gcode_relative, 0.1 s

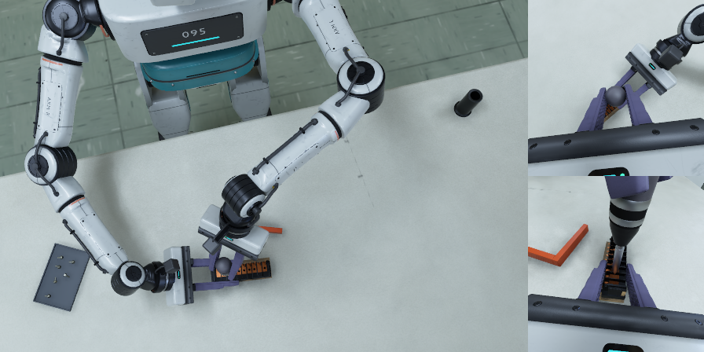R 595 -36 28, 9 83 -56, 99 -11 0, 38. L 596 -46 175, 35 -28 -90, -63 -78 0, 35. Base. Camera 727 7 1278, -27 7 -96, 22 97 1

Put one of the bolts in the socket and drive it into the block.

T1 G91 G1 X0.0 Y0.0 Z0.0 A0.0 B0.0 C0.0 S28.6
T2 G91 G1 X0.0 Y0.0 Z0.0 A0.0 B0.0 C0.0 S25.9
